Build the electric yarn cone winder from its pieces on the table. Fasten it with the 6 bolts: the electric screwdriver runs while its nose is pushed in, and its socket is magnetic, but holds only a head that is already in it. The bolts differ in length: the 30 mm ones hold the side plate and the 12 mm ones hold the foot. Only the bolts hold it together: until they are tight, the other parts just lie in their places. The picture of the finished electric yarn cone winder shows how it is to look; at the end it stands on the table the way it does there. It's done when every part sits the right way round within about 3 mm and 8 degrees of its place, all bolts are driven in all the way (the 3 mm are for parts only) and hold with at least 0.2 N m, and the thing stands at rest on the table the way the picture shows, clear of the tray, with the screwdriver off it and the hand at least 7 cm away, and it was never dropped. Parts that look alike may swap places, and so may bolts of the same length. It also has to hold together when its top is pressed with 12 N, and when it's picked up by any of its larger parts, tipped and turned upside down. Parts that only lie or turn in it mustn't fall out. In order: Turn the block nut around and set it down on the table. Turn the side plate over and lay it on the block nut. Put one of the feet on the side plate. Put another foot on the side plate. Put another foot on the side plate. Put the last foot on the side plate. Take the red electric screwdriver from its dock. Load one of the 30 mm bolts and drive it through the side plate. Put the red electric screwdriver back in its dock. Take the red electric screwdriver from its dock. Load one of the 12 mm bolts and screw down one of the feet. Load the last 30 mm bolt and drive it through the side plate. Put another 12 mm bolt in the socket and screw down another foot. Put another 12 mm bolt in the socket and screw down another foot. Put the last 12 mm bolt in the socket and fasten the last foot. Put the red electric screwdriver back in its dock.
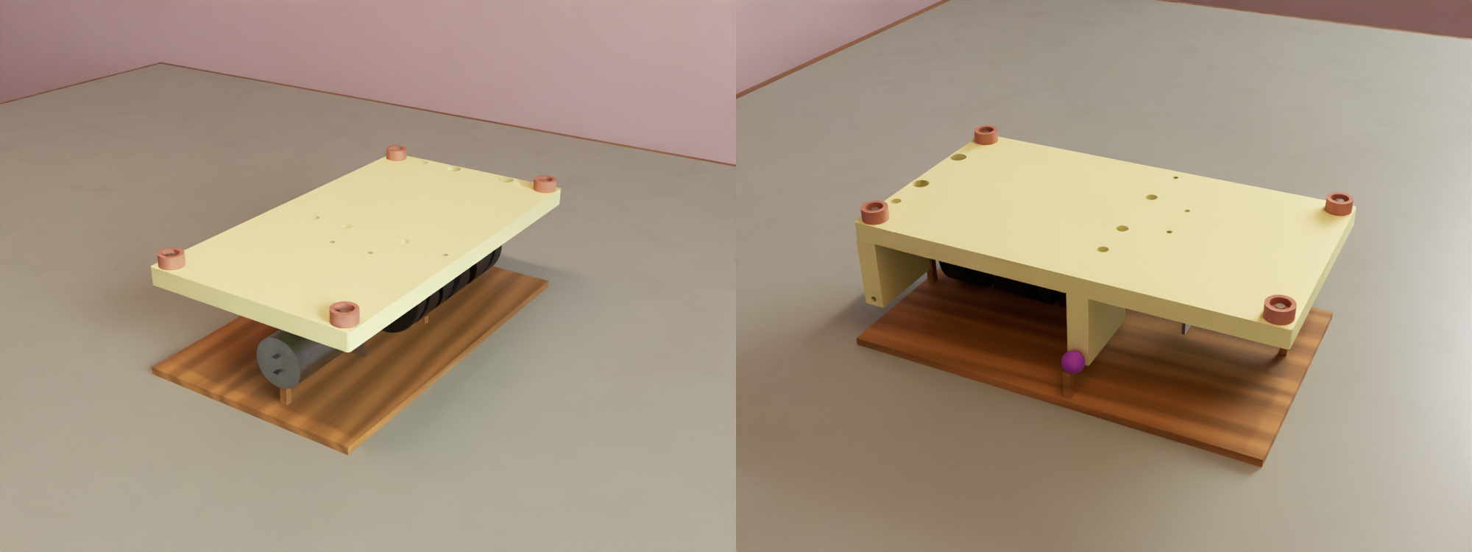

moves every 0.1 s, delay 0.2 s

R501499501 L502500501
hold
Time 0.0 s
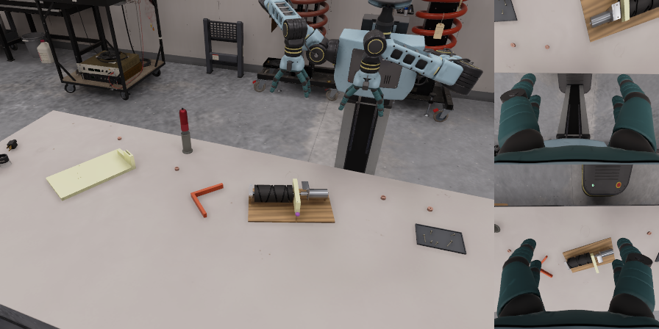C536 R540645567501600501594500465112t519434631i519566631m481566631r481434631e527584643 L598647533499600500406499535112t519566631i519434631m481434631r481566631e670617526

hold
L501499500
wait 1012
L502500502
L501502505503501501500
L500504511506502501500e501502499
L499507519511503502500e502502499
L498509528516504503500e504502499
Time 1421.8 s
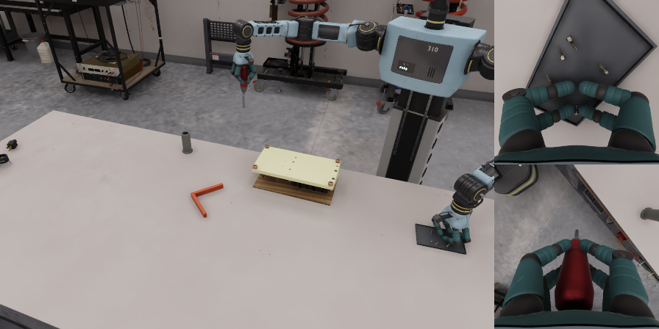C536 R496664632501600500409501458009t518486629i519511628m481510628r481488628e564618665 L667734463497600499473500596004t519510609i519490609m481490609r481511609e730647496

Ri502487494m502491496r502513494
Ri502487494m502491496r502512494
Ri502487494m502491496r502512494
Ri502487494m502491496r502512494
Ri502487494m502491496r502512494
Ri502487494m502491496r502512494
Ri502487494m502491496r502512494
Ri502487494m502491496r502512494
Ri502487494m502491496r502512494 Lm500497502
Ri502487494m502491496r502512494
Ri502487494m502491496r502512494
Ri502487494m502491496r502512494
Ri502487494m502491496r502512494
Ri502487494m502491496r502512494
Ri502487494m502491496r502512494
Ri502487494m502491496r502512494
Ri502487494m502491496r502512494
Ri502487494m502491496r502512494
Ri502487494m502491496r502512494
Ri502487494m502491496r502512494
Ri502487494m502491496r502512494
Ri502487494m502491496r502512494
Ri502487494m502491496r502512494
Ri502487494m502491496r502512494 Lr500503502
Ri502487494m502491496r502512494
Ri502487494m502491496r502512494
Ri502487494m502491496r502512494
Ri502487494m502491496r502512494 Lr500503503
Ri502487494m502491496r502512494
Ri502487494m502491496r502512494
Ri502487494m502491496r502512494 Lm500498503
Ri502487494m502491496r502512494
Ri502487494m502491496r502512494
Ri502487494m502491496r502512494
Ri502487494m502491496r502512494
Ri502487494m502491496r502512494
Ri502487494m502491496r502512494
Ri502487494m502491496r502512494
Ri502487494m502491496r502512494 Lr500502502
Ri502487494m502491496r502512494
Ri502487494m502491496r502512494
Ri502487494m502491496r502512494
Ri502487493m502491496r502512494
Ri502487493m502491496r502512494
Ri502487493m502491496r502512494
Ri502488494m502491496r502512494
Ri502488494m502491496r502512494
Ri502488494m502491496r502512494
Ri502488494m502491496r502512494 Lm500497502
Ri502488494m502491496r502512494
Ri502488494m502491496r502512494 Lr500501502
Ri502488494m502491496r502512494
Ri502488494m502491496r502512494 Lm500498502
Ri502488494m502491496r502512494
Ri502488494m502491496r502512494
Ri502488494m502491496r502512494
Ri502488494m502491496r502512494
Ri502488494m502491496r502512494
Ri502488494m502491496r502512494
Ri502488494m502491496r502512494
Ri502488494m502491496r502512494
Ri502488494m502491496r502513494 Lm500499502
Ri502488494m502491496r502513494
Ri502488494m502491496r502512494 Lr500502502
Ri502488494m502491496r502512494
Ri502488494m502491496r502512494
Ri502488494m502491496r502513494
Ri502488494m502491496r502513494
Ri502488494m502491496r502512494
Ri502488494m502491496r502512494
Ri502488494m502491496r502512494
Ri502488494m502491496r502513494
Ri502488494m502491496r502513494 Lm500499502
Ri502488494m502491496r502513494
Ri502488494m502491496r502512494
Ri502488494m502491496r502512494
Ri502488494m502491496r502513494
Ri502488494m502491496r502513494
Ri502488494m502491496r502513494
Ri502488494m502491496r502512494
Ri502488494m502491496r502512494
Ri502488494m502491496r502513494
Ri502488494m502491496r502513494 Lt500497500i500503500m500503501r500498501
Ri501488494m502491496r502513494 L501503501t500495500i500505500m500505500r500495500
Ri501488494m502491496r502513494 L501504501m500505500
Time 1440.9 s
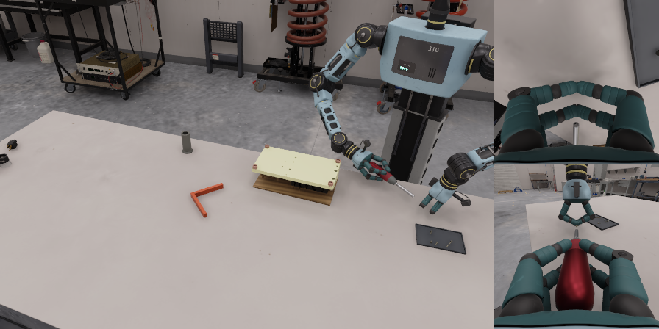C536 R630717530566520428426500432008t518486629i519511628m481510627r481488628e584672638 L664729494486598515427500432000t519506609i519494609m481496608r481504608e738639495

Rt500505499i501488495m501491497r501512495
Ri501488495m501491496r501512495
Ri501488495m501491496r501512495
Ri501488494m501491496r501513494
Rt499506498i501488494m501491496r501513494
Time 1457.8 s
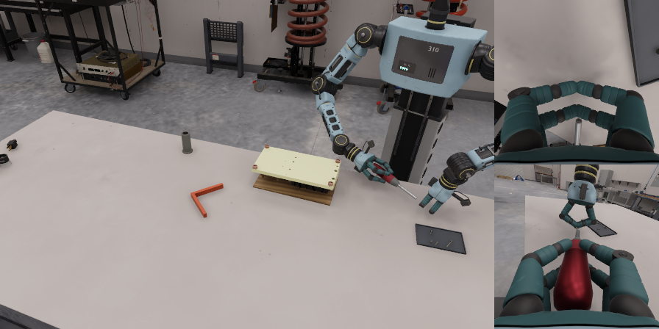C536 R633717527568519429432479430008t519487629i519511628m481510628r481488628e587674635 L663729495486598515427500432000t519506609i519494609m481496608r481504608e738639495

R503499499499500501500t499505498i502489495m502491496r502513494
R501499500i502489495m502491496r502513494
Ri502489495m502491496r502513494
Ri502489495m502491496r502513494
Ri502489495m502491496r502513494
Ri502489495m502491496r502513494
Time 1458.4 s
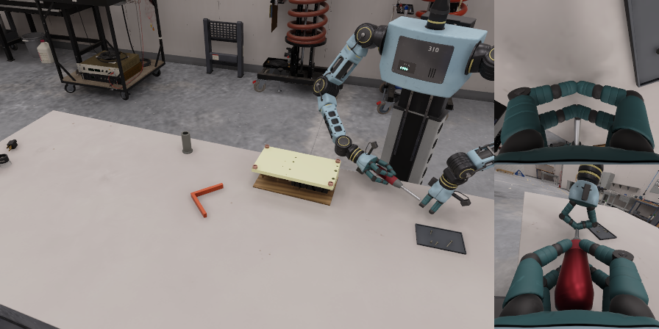C536 R634718525567519429433476430008t519486629i519511628m481510628r481488628e588675633 L663729495486598515427500432000t519506609i519494609m481496608r481504608e738639495

Ri502489495m502491496r502513494
Ri502489495m502491496r502513494
Ri502489495m502491496r502513494
Ri502489495m502491496r502513494
Ri502489495m502491496r502513494
Ri502489495m502491496r502513494
Ri502489495m502491496r502513494
Ri502489495m502491496r502513494
Ri502489495m502491496r502513494
Ri502489495m502491496r502513494
Ri502489495m502491496r502513494
Ri502489495m502491496r502513494
Ri502489495m502491496r502513494
Ri502489495m502491496r502513494
Ri502489495m502491496r502513494
Ri502489495m502491496r502513494
Ri502489495m502491496r502513494
Ri502489495m502491496r502513494
Ri502489495m502491496r502513494
Ri502489495m502491495r502513494
Ri502489495m502491495r502513494
Ri502489495m502491496r502513494
Ri502489495m502491496r502513494
Ri502489495m502491496r502513494
Ri502489495m502491496r502513494
Ri502489495m502491496r502513494
Ri502489495m502491496r502513494
Ri502489495m502491496r502513494
Ri502489495m502491496r502513494
Ri502489495m502491496r502513494
Ri502489495m502491496r502513494
Ri502489495m502491496r502513494
Ri502489495m502491496r502513494
Ri502489495m502491496r502513494
Ri502489495m502491496r502513494
Ri502489496m502491496r502513494 L499499502
Ri502489496m502491496r502513494 L497499503
Ri502489495m502491496r502513494 L496499503
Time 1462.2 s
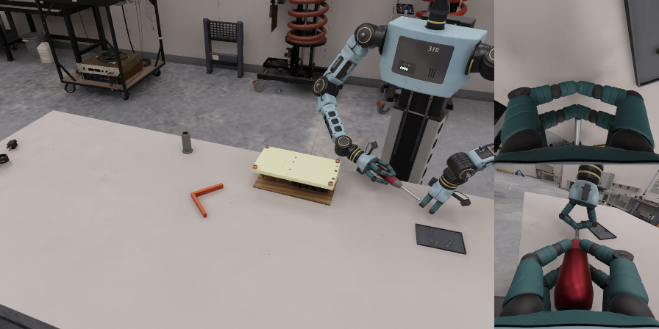C536 R634718525567519429433476430008t519486629i519511628m481510627r481488628e588675633 L663729495486598515427500432000t519506609i519494609m481496608r481504608e738639495

Ri502489495m502491496r502513494 L496499503
Ri502489495m502491496r502513494 L497499503498499501500
Ri502489495m502491496r502513494 L498499503495498505500
Ri502489495m502491496r502512494 L500499503493498507500
Ri502489495m502491496r502512494 L500499503493498507500
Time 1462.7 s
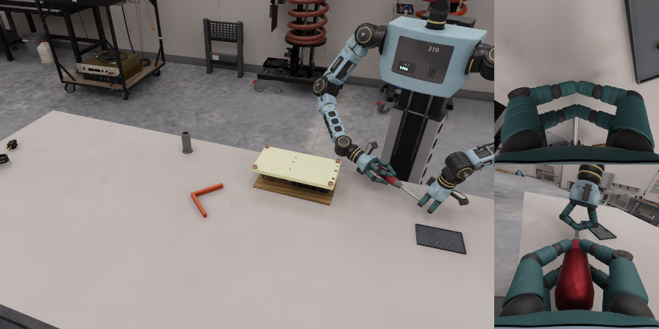C536 R634718525567519429433476430008t519486629i519511628m481510627r481488628e588675633 L662729495485598513427498431000t519506609i519494609m481496608r481504608e738640495

Ri502489495m502491496r502512494 L500500502
Ri502489495m502491496r502512495 L499500501
Ri502489495m502491496r502512495 L499499501502501499500
Ri502489495m502491496r502512495 L499498501505502496500e490499496
Ri502489495m502491496r502513494 L500498501507502493500
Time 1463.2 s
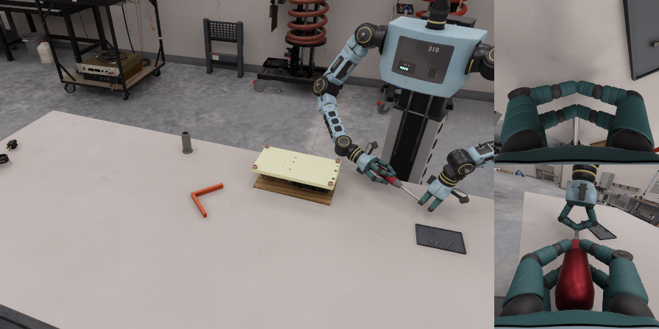C536 R634718525567519429433476430008t519486629i519511628m481510627r481488628e588675633 L662729496479598507429490431000t519506609i519494609m481496608r481504608e740639496

Ri502489495m502491496r502513494 L500498501508502491500
Ri502489495m502491496r502513494 L501499501509503490500
Ri502489495m502491496r502513494 L501498502508503490500
Ri502489495m502491496r502513494 L501499502507502492500
Ri502489495m502491496r502513494
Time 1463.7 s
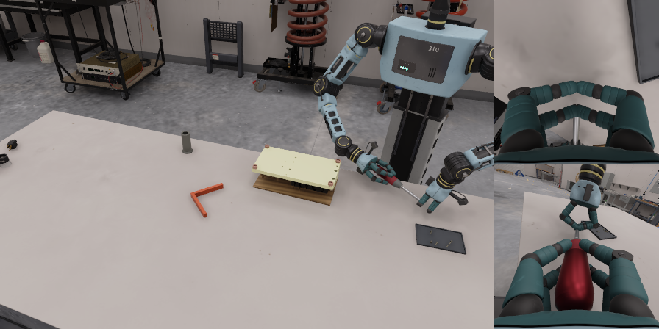C536 R634718525567519429433476430008t519486629i519511628m481510627r481488628e588674633 L662729496491598519426506433000t519506609i519494609m481496608r481504608e734640494

Ri502489495m502491496r502513494 L500499501501500499500
Ri502489495m502491496r502513494 L499499501497500503500
Ri502489495m502491496r502513494 L499499501494499506500
Ri502489495m502491496r502513494 L499499501492498509500
Ri502489495m502491496r502512494 L499499500491497510500
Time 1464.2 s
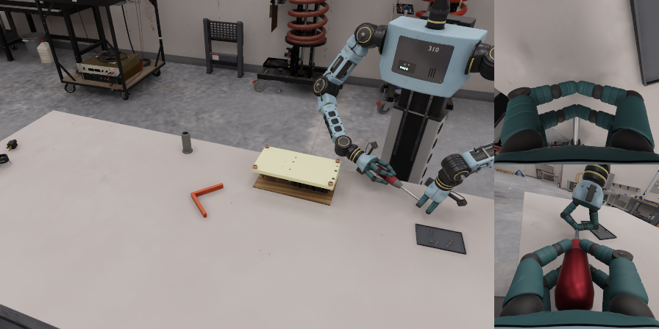C536 R634718525567519429433476430008t519486629i519511628m481510627r481488628e588674633 L662729496492598520426507433000t519506609i519494609m481496608r481504608e734640494

Ri502489495m502491496r502512494 L500499501491497510500
Ri502489495m502491496r502512494 L501499501492497509500
Ri502489495m502491496r502512495 L501499502494498507500
Ri502489495m502491496r502512495 L500499502497499503500
Ri502489495m502491496r502512495 L500500502500500500500
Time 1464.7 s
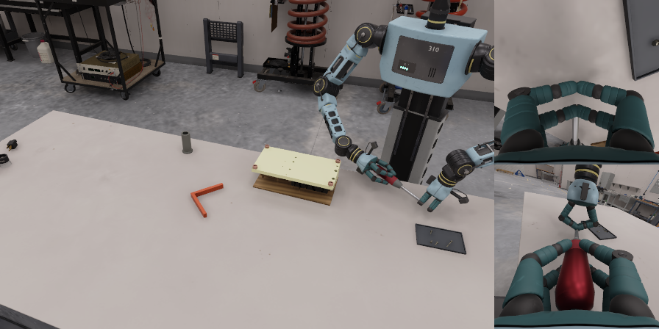C536 R634718525567519429433476430008t519486629i519511628m481510627r481488628e588674633 L661729495479598508429490431000t519506609i519494609m481496608r481504608e740638496

Ri502489494m502491496r502512494 L500500501503501496500
Ri502489494m502491496r502512494 L500499501506502493500
Ri502489495m502491496r502512494 L499499501507502493500
Ri502489495m502491496r502512495
Ri502489495m502491496r502512495 L500499501
